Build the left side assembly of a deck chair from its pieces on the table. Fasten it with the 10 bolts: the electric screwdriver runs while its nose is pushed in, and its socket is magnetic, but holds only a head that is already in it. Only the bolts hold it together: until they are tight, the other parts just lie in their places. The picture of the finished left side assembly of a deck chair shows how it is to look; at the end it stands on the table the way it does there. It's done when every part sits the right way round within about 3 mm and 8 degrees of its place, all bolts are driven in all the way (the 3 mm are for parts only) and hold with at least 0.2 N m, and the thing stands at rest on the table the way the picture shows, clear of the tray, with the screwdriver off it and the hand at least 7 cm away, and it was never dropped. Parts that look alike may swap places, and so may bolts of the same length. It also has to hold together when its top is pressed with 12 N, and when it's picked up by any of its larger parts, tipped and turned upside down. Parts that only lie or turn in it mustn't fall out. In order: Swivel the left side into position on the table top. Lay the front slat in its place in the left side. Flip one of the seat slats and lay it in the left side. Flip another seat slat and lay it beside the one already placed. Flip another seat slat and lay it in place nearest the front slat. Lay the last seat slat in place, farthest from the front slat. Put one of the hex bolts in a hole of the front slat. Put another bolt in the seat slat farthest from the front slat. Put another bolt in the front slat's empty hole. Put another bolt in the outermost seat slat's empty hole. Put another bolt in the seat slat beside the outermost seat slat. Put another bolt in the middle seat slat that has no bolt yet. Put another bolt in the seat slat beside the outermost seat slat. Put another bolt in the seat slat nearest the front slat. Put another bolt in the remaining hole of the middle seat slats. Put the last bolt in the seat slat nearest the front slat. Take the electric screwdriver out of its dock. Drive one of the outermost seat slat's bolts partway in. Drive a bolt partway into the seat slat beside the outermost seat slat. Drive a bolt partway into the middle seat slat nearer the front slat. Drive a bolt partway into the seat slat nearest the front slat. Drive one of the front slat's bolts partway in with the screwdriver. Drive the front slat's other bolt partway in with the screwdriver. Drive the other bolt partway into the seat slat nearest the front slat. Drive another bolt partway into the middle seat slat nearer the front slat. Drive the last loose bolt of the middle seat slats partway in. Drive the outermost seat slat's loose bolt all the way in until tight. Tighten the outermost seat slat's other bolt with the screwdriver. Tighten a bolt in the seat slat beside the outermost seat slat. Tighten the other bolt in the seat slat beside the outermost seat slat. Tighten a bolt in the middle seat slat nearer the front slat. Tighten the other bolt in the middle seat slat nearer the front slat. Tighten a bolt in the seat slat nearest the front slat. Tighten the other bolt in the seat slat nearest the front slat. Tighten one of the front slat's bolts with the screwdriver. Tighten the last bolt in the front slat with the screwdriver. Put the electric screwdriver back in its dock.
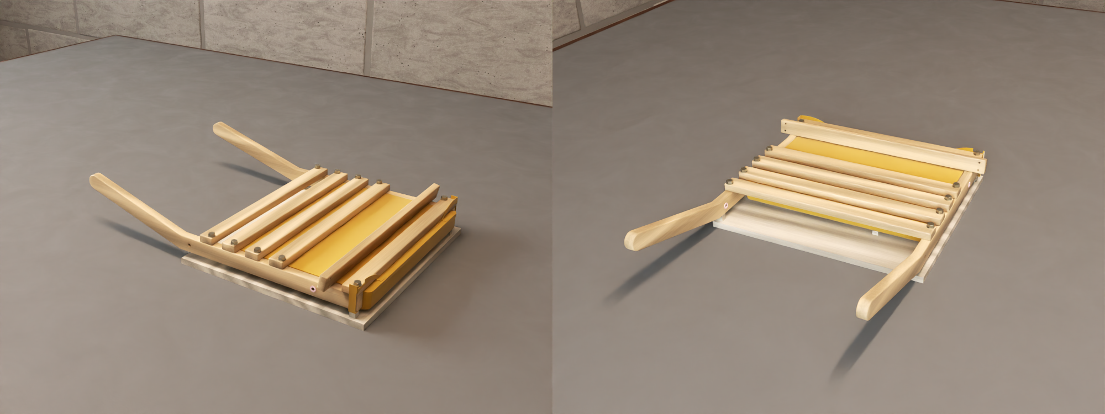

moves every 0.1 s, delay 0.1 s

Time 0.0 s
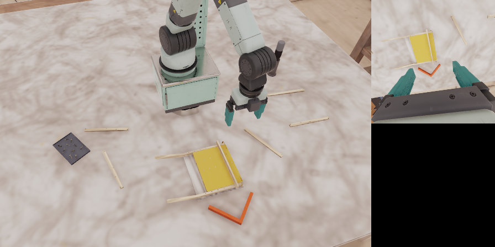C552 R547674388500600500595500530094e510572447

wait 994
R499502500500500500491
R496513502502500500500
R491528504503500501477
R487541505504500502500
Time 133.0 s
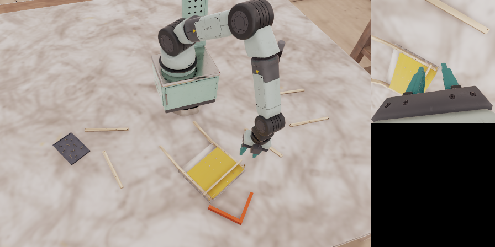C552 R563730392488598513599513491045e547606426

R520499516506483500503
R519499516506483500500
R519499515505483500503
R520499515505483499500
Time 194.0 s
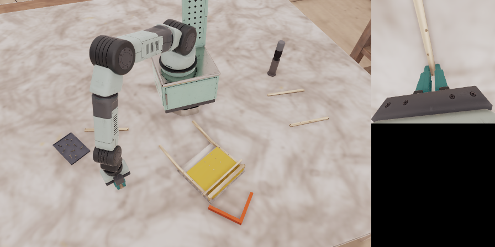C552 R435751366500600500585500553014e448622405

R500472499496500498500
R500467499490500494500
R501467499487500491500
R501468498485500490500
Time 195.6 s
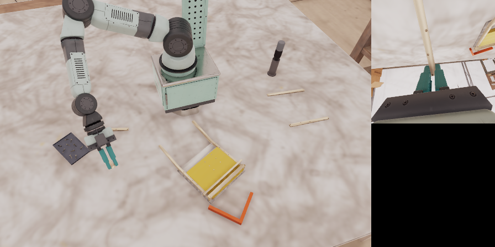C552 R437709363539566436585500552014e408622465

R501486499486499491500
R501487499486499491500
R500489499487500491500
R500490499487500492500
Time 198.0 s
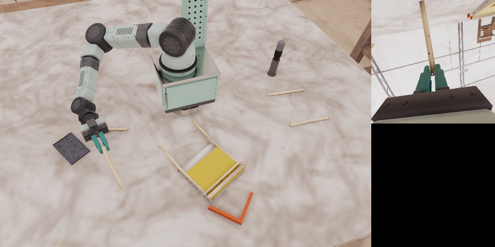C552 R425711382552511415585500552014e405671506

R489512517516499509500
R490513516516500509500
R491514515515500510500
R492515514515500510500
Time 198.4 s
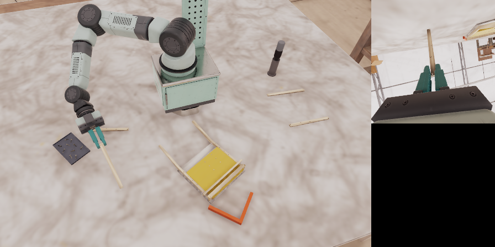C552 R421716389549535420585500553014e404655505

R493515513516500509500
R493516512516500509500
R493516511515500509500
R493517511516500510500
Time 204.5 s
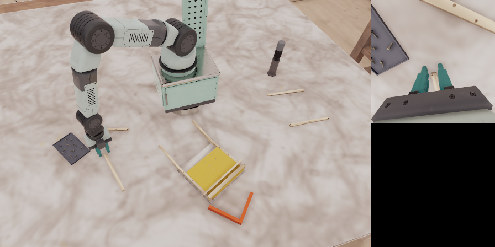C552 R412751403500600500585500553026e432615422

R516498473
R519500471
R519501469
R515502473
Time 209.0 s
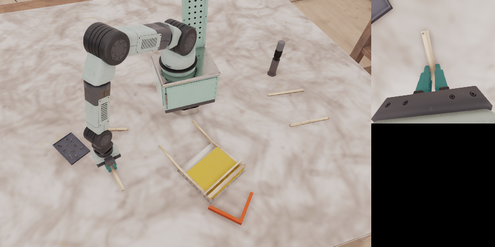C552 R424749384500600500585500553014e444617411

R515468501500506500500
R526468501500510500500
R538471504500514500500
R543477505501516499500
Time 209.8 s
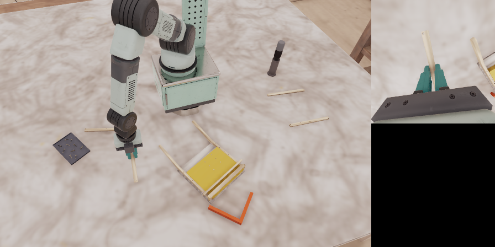C552 R451728386500600500598500518014e469595414

R535492504500513500500
R539492504500515500500
R533494503500513499500
R530496502500511499500
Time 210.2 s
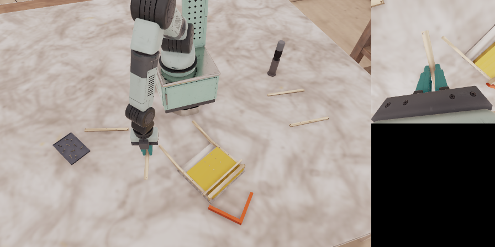C552 R465725388500600500600500500014e479591415

R535497502500513500500
R537497503501514500500
R534499503500513500500
R530500502500512500500
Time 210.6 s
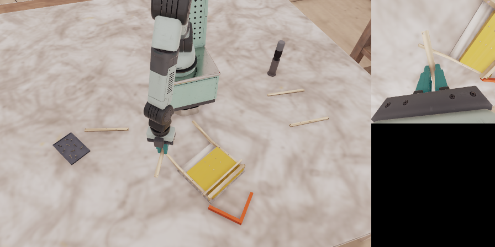C552 R481724389500600500598500478014e494589416

R534501502500513499500
R537501502500514499500
R537502502500513500500
R535504503500513500500
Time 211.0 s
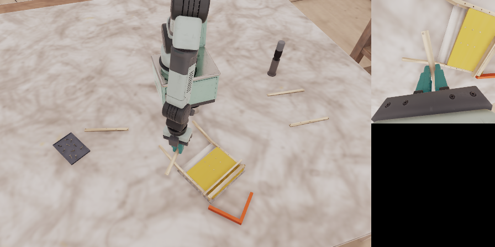C552 R495724390500600500592500461014e502589417

R533505503500512500500e531505504
R533506502500512500500
R541510501500515500500
R544515501500517500500
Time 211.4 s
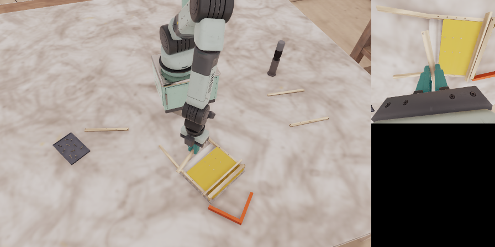C552 R513727391500600500581500441014e521593419

R542519502500516499500
R532521502500512499500
R516523501500506500500
R505521500499502500500
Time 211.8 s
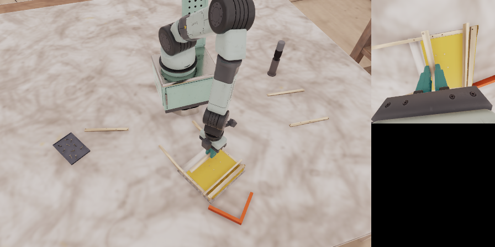C552 R527737392500600500568501427014e532601417

R500511500
hold
hold
hold
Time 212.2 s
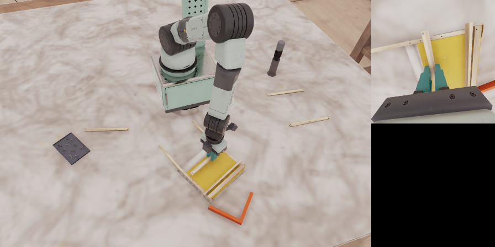C552 R527740392500600500568500427014e530603415

R500500500
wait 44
R498501500
R492503500
R488505500
R490506501
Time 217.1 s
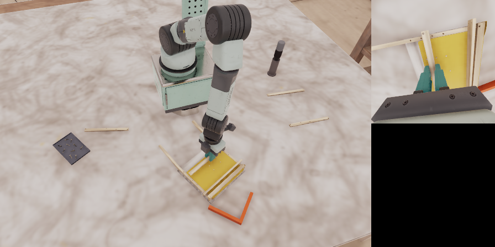C552 R524741392500600500568500427014e527603412

R495505501
R498504501
R499504500
R500504500
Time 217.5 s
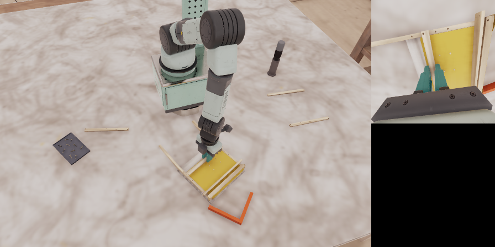C552 R522743392500600500568500427014e524604410

R500503501
hold
hold
hold
hold
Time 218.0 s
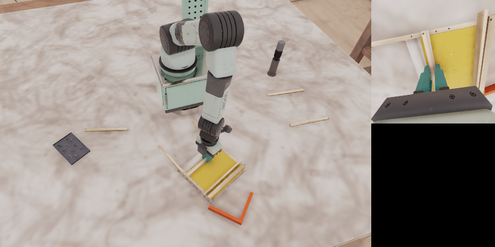C552 R522744392500600500568500427014e524605409

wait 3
R500500500500499500514
R500500500500499500503
hold
R500500500500500500493
R500500500500500500503
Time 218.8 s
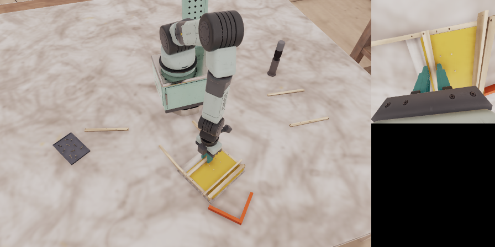C552 R522744392500600500569500428016e524605409

R500495500
R501489502500500500513
R504486504
R507485506
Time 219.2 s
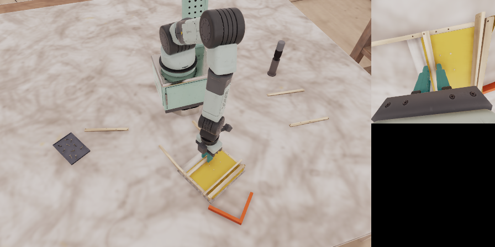C552 R522742393500600500569500428019e524603411

R505490505
hold
hold
hold
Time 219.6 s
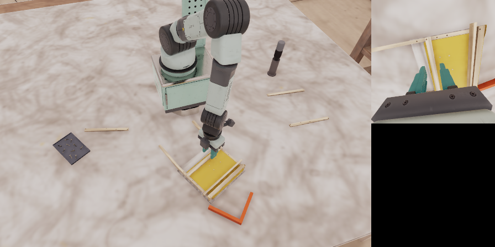C552 R524737395500600500569500428034e527600416

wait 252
R497495499501499500500
R492486499501495501500
R485484499500490502505
R478488500500485502500
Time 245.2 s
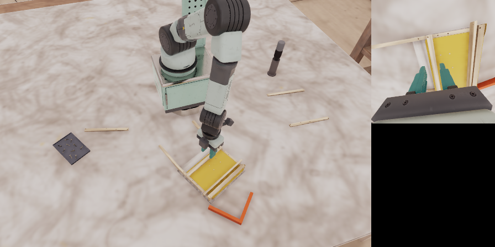C552 R522733394499600500573501432034e527596419

R473492499500483503500
R472494499501482503500
R472495500501482503500
R471495501501482503500
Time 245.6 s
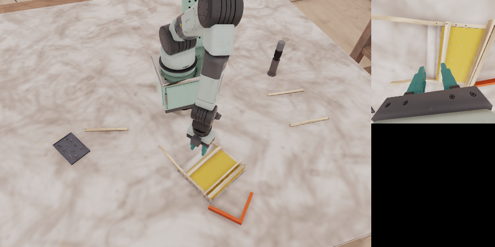C552 R512730394496600500586504450039e522594418

R471495502501482503500
R472496503501484503505
R473496504501485502503
R472496503502484502500
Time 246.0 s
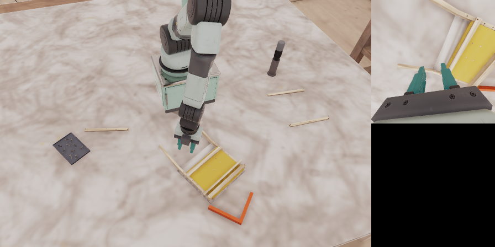C552 R499728395492600500596508474041e514592417

R471497504502484503500
R468498506502483503500
R467498508502483503503
R467498508502483503500
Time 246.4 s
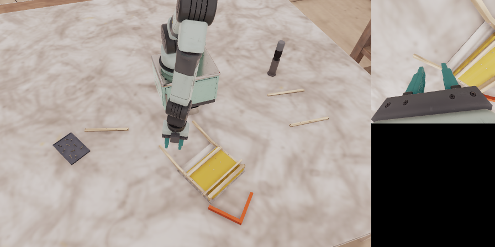C552 R484727397488599500599512503042e503590416

R469498508502484503504
R472498508502486503500
R471498509502486503500
R467499510503484503500
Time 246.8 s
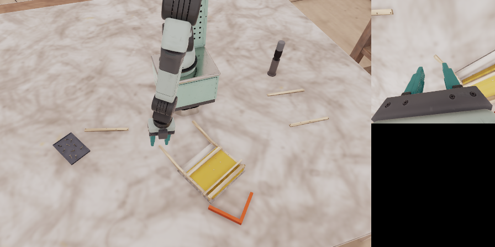C552 R472726400484599499596516524046e497589416

R466500512504483503503
R468500512503483503500
R470499512503484503500
R475500511503486503500
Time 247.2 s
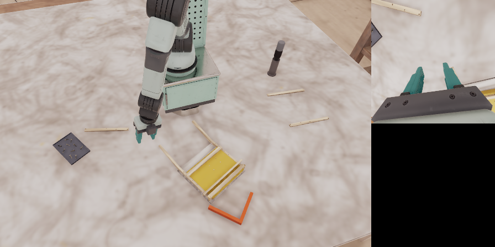C552 R456725406480598499584518552049e486589416

R476501512503486502503
R471500514504485503500
R468500515504483503500
R469501516504482503500
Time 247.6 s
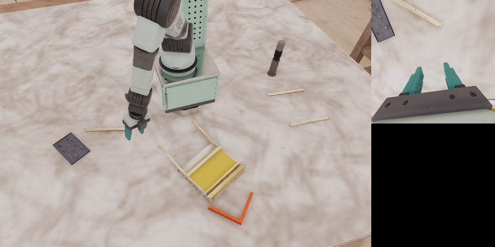C552 R444726411476597499569517571052e479590416

R473502515504484503500
R477502514504486503500
R478501514504486503504
R477501515505484503500
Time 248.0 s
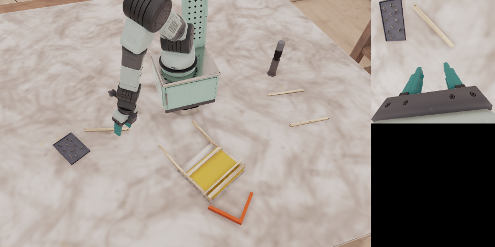C552 R432726418473596499549515586052e474593415

R475503517505483503505e487509495
R475503517505483503500
R477504518506483503500
R478505518506483503500
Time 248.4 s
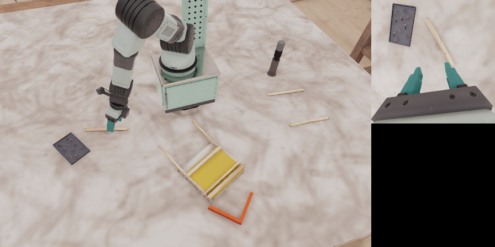C552 R421727425469595499525509596057e468597412

R480505518506483503503
R480505518506483504500
R486504513504488503500
hold
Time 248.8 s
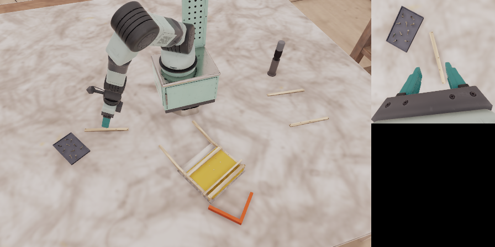C552 R414729432465594499502502600060e466604408

R499500501
hold
hold
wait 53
R502503500500500498493
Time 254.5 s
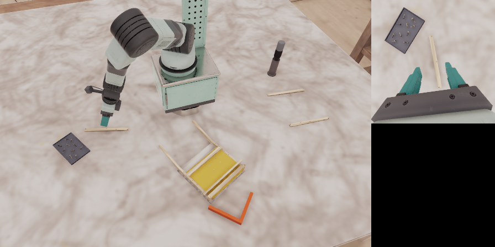C552 R412730434464593499497500600060e466606406

R510510501500500494500
R518516502501500489500
R523519502501500486493
R525520502500500486500
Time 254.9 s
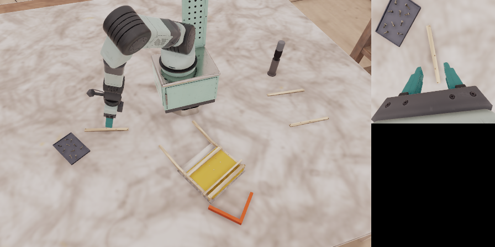C552 R418735434475597500497500600046e460605409

R525520502500500486493
R523520503500500486500
R518520503500500489493
R512519501500500493500
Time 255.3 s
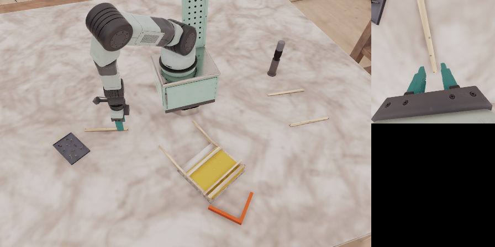C552 R429745435497600500497500600032e444608416

R506516501500500497493
R501511501
R500507500
R500504499
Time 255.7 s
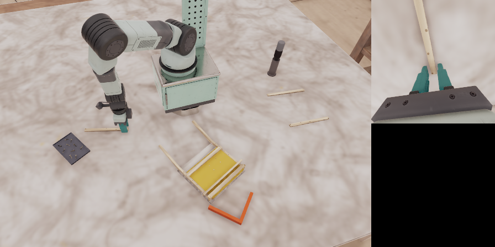C552 R430750436500600500498500600025e442614414

R500503500
R500503500
hold
hold
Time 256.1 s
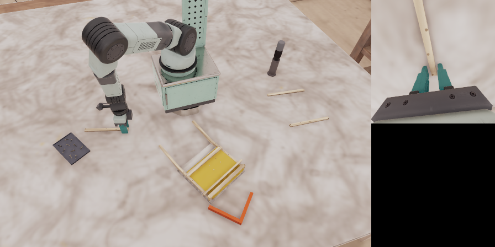C552 R430752435500600500497500600025e442616413

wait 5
R500500500500500500497
hold
hold
R500500500500500500497
hold
